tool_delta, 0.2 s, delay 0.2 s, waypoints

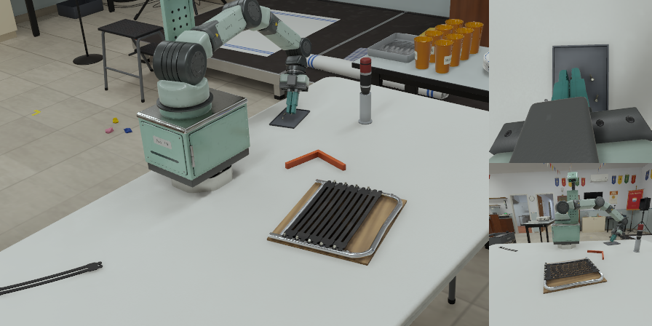R 89 966 2164, -18 80 -57, -95 0 30, 6. Camera 1006, -4 47 88, 100 8 0

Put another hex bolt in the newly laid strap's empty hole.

R541447505520474465498
